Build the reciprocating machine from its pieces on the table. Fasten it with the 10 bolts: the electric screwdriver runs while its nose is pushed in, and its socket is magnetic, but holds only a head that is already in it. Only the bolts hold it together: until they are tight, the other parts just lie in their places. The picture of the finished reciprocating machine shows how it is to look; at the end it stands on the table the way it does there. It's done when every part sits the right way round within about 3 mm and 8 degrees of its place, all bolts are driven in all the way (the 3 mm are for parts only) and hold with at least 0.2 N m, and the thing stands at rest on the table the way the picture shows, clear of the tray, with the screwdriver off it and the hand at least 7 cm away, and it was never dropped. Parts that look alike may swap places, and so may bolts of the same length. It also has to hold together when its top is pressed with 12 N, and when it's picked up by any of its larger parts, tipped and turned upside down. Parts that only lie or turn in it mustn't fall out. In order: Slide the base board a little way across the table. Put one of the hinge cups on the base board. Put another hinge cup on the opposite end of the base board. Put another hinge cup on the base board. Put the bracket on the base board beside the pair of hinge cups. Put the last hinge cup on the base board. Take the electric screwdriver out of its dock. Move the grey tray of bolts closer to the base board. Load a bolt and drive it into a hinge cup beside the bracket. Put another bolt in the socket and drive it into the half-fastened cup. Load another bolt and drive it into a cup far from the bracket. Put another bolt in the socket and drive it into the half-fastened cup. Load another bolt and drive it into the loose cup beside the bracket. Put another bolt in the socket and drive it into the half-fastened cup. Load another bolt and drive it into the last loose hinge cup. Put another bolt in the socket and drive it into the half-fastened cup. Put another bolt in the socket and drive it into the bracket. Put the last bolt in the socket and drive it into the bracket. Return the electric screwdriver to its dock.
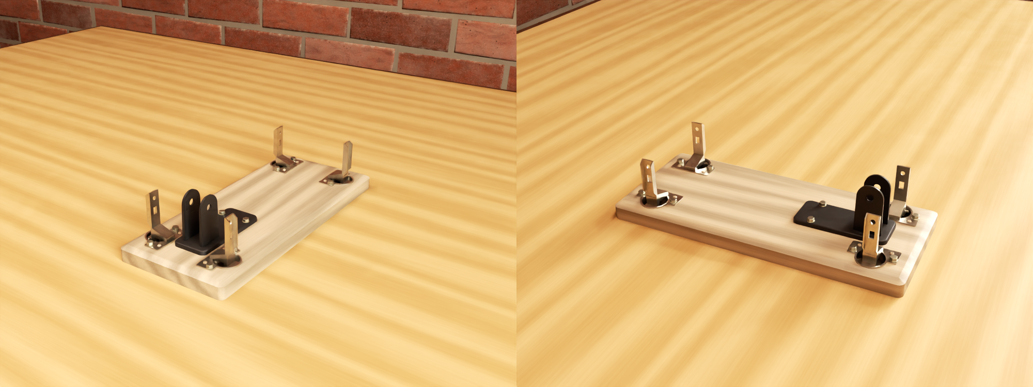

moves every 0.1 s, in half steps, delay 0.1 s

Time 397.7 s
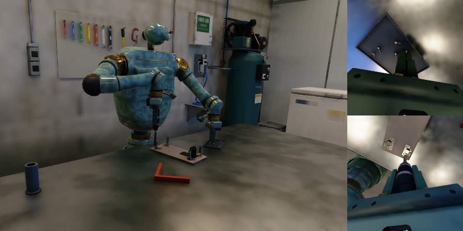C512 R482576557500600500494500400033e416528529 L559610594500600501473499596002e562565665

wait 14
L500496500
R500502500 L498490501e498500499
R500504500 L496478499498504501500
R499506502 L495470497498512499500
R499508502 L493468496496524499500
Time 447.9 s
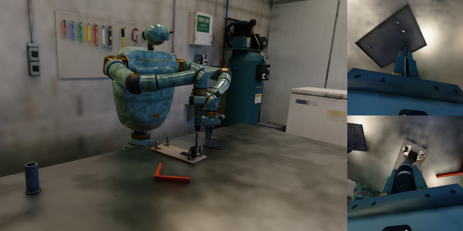C512 R531569537500600500494500400033e460526540 L553603589499600500408500460006e579519649

hold
hold
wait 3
R500500500 L500500500500500500504
R500504500 L501504498500502500500
R499508502 L503510495500506500500
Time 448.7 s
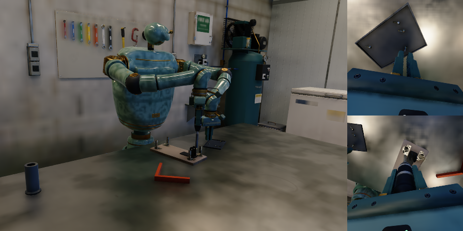C512 R531570537500600501494500400033e460526540 L553604589499600500408500460009e579519649

R499512502 L504516491500508500500
R501514502 L504518491500508500500
R501512502 L503516495500506500500
R500508500 L501514498
R498506501 L500512500
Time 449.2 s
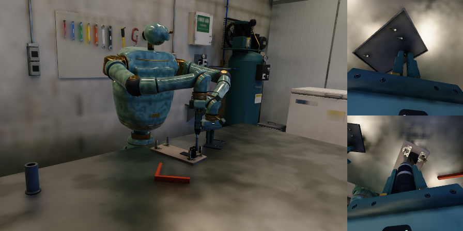C512 R531574538500600500494500400033e460528541 L554608587499600501406500466009e578522648

R499504502 L500506500
R499504502 L498502501
L498502501498500499497
R500502500
R500502500 L500502500500500500500
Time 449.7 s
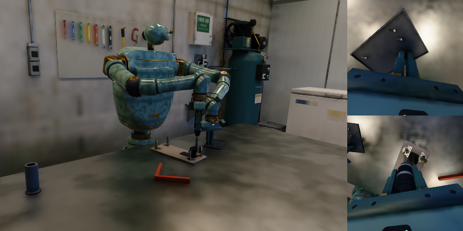C512 R531575538500600501494501400033e460529541 L554610587500600500406500466007e577524648

hold
L498500501500500500497
L498500501500500500505
hold
hold
hold
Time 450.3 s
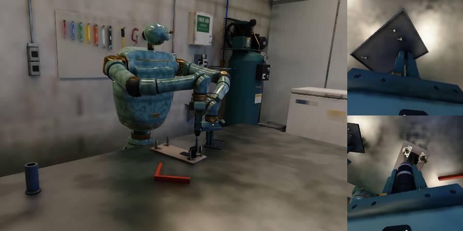C512 R531575538500600501494501400033e460529541 L554610587500600500406500466007e577524647

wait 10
R498500501
R498498501
R498496501
R498494501
hold
hold
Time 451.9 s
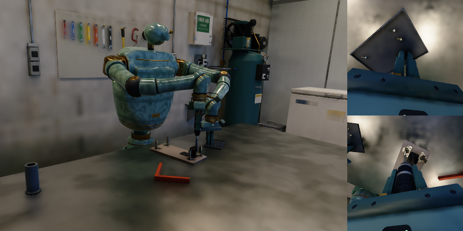C512 R531575538500600500494500400033e459529541 L554610587500600500406500466007e577524647

R500500500
R500504500
hold
R498500501
hold
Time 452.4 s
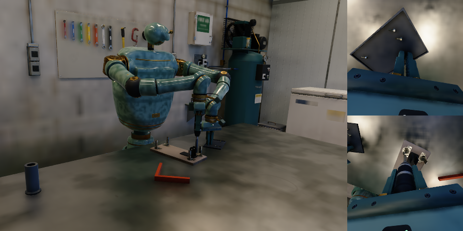C512 R531576538500600500494500400033e459530541 L554610587500600500406500466007e577524647

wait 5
L500500500
L502496499
L504492499
L509492495
R499498502 L511498495
L505504497
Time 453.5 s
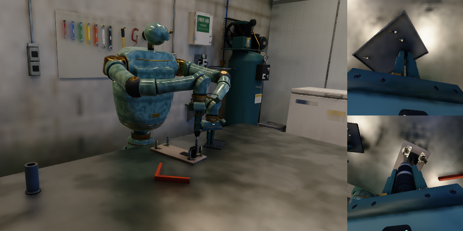C512 R531576537500600501494501400033e459530541 L555609586500600500406500466007e578523648

L499506498
hold
L500500500500500500514
L501500502500500500505
hold
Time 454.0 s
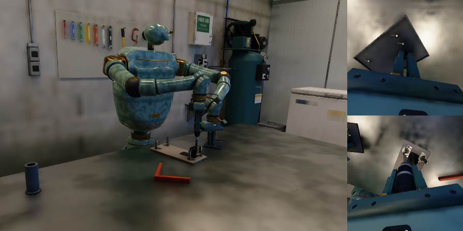C512 R531576538500600500494500400033e459530541 L556610585500600500406500466020e577524647

hold
hold
hold
hold
L497500505
L494498510
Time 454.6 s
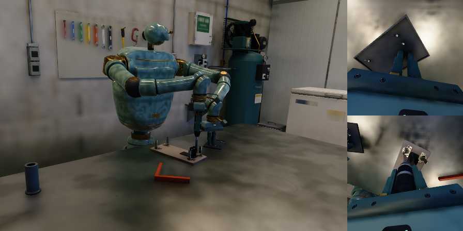C512 R531576538500600500494500400033e459530541 L556610585500600500406500466012e577524647

L493498514
L495500514
L498500509
L499500504
hold
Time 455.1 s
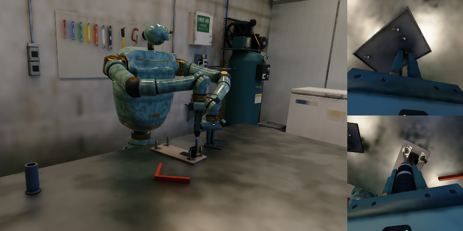C512 R531576538500600500494500400033e459530541 L555610588500600500406500466012e578524649

L499500502500500500489
hold
hold
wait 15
L500496500
R498500501 L498488501
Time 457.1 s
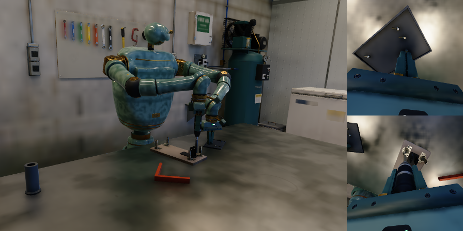C512 R531576538500600500494500400033e459530541 L555610588500600500406500466002e578524649

R499504502 L493476498496502499500
R501506502 L485464490489504499500
R500506500 L468462480481506499500
R498510501 L450466468468510498500
R498510501 L434472456455514495500
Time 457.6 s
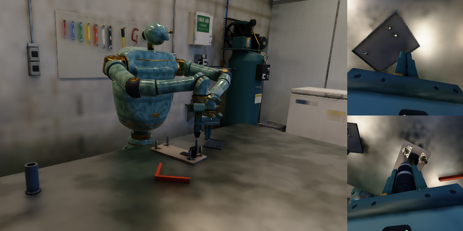C512 R531577538500600500494500400033e459531541 L550602585501599489405497470002e580520650

R500508500 L420476449445516494500
R500508500 L413480445440516493500
R500508500 L409480439438516492500
L409480439439514489500
L410480443439514487500
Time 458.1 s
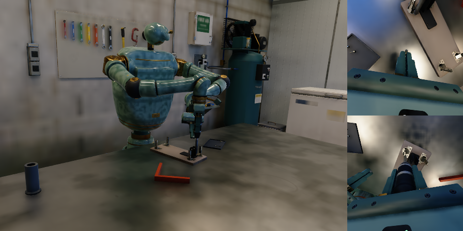C512 R531578538500600501494501400033e459531541 L527596570502580441401493487002e578530650

L421488451445512488500
L435502459454508490500
R498508501 L453522471467506492500
L470540487480504495500
R500508500 L484546496489502497500
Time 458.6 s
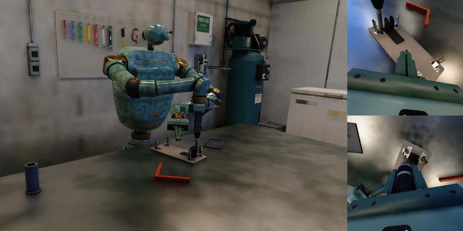C512 R531578538500600500494500400033e459531541 L510597559502550413400499497002e566550647

L496542499
R500508500 L502532501
L502518501
L500510500
R498508501
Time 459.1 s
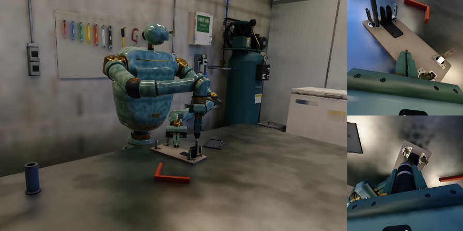C512 R531578538500600500494500400033e459531541 L509604558502546411400500498002e562556648

R500510500
hold
hold
hold
hold
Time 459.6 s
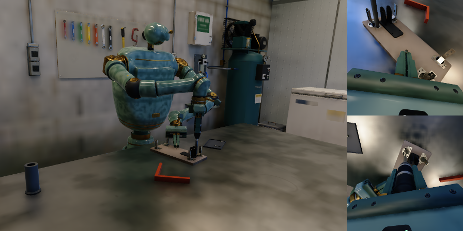C512 R531578538500600500494500400033e459531541 L509604558502546411400500498002e562556649

R500508500
R500510500
hold
hold
hold
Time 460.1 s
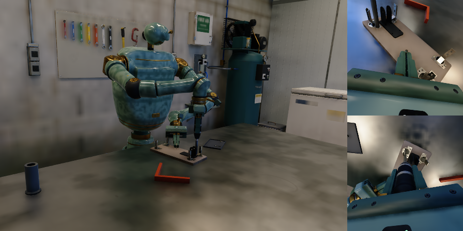C512 R531579538500600500494500400033e459531541 L509604558502546411400500498002e562556649

hold
hold
hold
hold
hold
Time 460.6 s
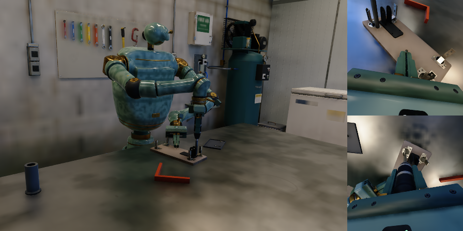C512 R531579538500600500494500400033e459531541 L509604558502546411400500498002e562556649

hold
hold
hold
hold
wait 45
R500502500
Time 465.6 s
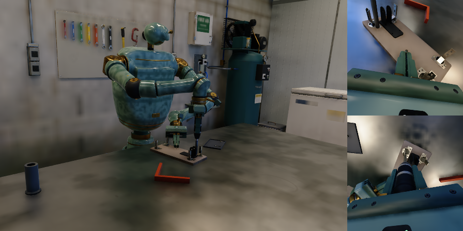C512 R531579538500600500494500400033e459531541 L509604558502546411400500498002e562556648

R500494500
R500482500
R498464501 L500508500
R496440501 L500500500
R495430503 L502490499
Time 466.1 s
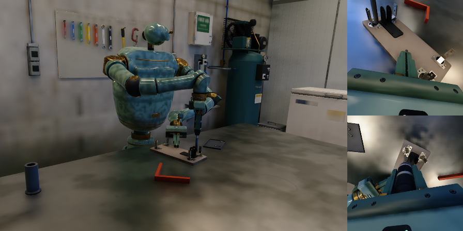C512 R531571538500600500494500400033e459527540 L509604558502547412400500498002e562556648

R494424516 L506472500500498500500e510484497
R492424531 L513458503494498500500
R486432549 L525450502483496498500
R482442563e494462493 L541448499473492499500
R479456568 L552456501467492499500
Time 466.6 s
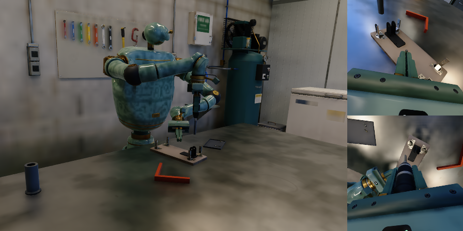C512 R528554546500600500494500400033e458516538 L513595558504539408400500495002e565553650

R478466564 L554464502466492497500
R484476548 L546474500472492497500
R491486529 L529484500481494499500
R495494514 L513494501
hold
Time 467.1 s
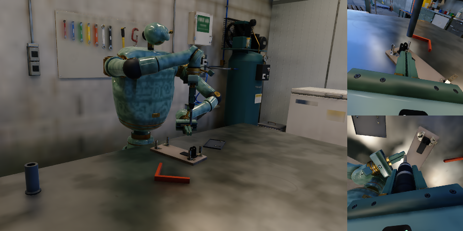C512 R524548558500600500494500400033e457509537 L524587558511517402401500489002e568555659

hold
hold
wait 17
R500504500
R500514500
R498522501
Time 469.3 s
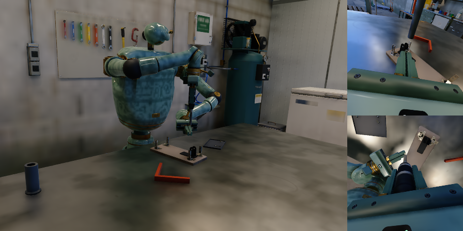C512 R524549558499600500494500400033e457509537 L525587558511517402401500489002e568556659

R498524501
R498520501
R498512501
R498506501
R500506500
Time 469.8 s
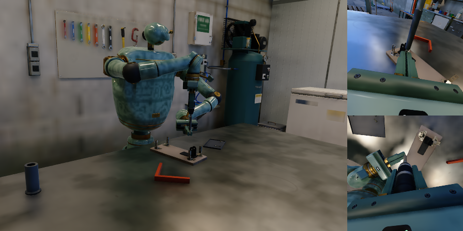C512 R524554558499600500494500400033e457514537 L525587558511517402401500489002e568556659

R500506500
R501506502 L500498500
R498508501e501516502
R498512501 L500496500498500499500
R498514501
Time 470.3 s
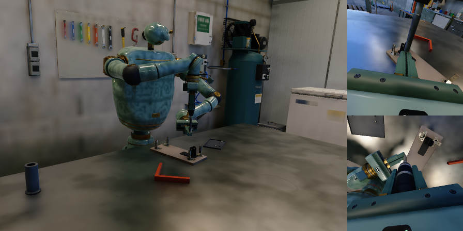C512 R524556558500600501494501400033e457516537 L525588558511517402401500489002e568555659

R500510500 L498492501
hold
hold
R499502502
R499496502
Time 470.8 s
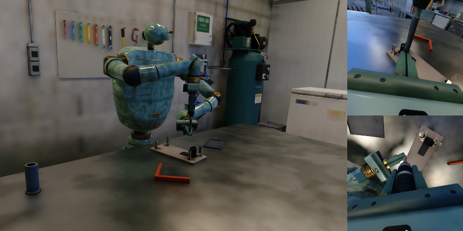C512 R524557558499600500494500400033e457517537 L525588558511517402401500489002e568556659

R499494502
R498494501
hold
hold
hold
R499498502
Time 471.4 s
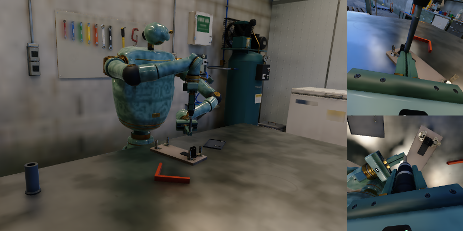C512 R524556558500600500494500400033e457516537 L525587558511516402401500489002e568556659

hold
hold
hold
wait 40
L501500502500500500514
L501500502500500500510
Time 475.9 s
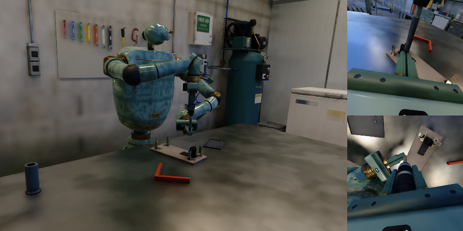C512 R524556558500600500494500400033e457516537 L525587558511516402401500489002e568556659

hold
hold
hold
R500492500
R500486500
R495480503 L498498507
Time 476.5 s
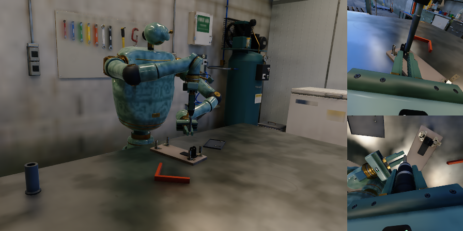C512 R524556558500600500494500400033e457516537 L525587558511516402401500489012e568556659

R489476507 L498498515501500504500
R477480508 L502498524502498514500
R463490510 L506496531503494528500e512500528
R445504513 L513500532508490545500
R432516516 L518504528510486560500
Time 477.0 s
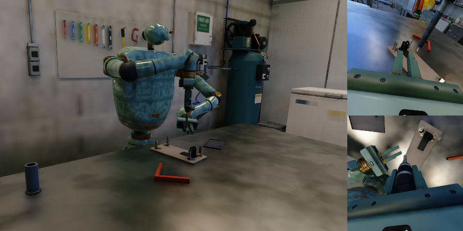C512 R518552560500600500494500400033e453512535 L526587564511520403402485486012e570556664

R426524518 L523504525511480572500
R430528517e446524485 L529506521512476577503
R444538517 L530506519513472579500
R459544515 L529506517512468577500
R476546511 L530508519512466577495e505504526
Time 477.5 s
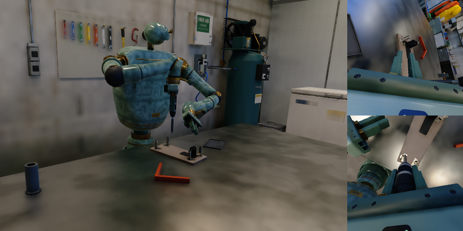C512 R501561564500600500494500400033e439517530 L533589570511539409441429462015e572557675

R489540505 L528506519514462575500
R497530503 L530506519513458573500
R500516500 L526506520512458569500
R500508500 L527506522514454569500
L528506519516452566500e499500511
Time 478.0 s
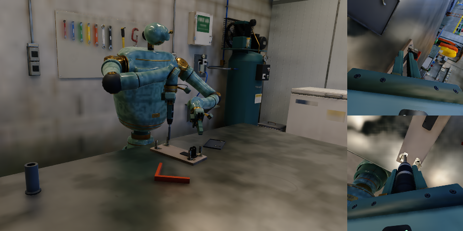C512 R499570565499600500494500400033e436525530 L541591576510559420525421444010e572559683

L528506519515448564500
R499496502 L529506521515444562500
L527508522514442560500
L526506520516440558503
L528504519517438556503
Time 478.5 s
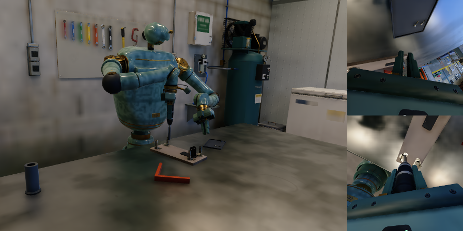C512 R499570565499600500494500400033e436525531 L548593581508574433583458463010e571560685

L529504521516436552503e502498493
L529504521517432549496
L529502521517432547500
L527504522518430543500
L527504522517426541500
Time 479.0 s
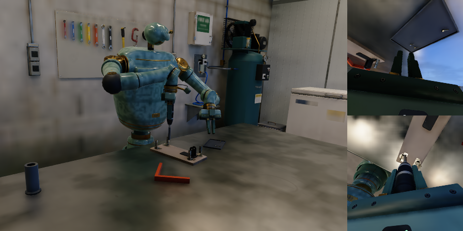C512 R499570565499600500494500400033e436525530 L556594587506587451598505521014e571560683

L527502522518426537500
L529502521519424534500
L529504521518422530500
L527504522518422528500
L527502524519420524500
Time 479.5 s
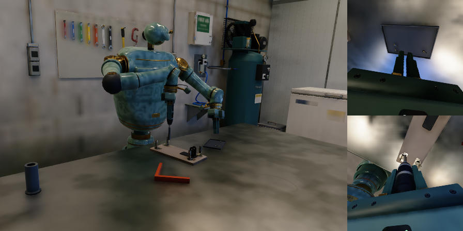C512 R499570565499600500494500400033e436525530 L565595593504596473546523586008e572557679

L530500525520420520500
L529502523521418517503
L529502521521420515503
L524508520517428510497
L519516518516438506500
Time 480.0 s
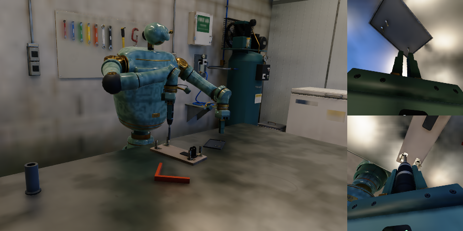C512 R499570565499600500494500400033e436525530 L572596598502600492478508597005e576552675

L514522513512454505500
L508526508507470502500e492510494
L503524503504486501500
L501520502
L501510502
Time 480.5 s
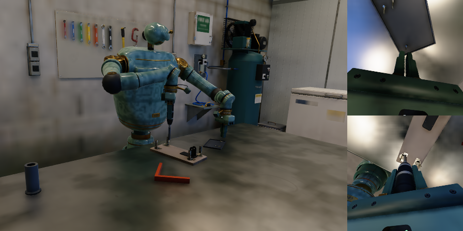C512 R499570565499600500494500400033e436525531 L575603601499600501448499586005e575552673

L499502502
hold
hold
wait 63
R500500500 L498502499500500500504
R500504500 L493506498
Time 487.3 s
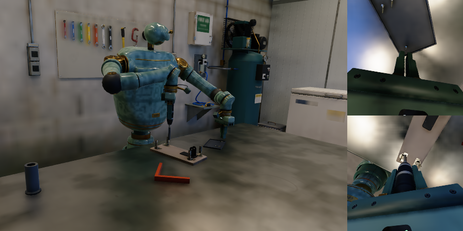C512 R499570565499600500494500400033e436525531 L575604601500600501449499586005e575553673

R501510502 L489512497
R501516502 L486518495
R500516500 L488518495
R498510501 L493516496
R498506501 L498512499
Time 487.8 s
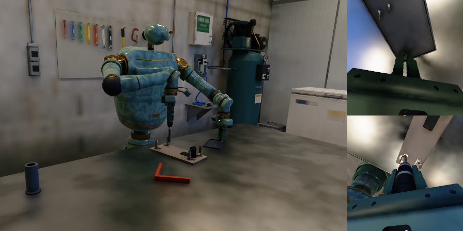C512 R499574565499600500494500400033e436528531 L573608600500600501449499586009e573555672

R499504502 L500508500
R501504502 L500504500
R500502500 L499502502
R500502500 L499502502500500500503
R500502500 L498502501500500500503
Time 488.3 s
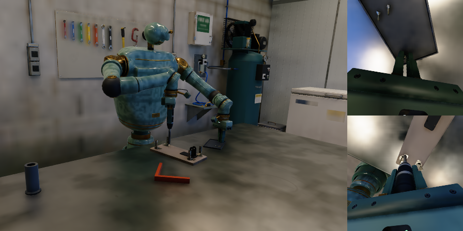C512 R499576565499600500494500400033e436529531 L572610599500600500449499586009e572556672

L500502500500500500496
hold
R500498500
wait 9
L498498499
L495494497
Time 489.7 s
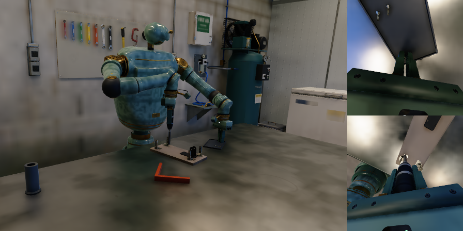C512 R499576565499600500494500400033e436530531 L572610599500600501449499586007e572556672

L490494494
L486496493
L486502495
L493506498
hold
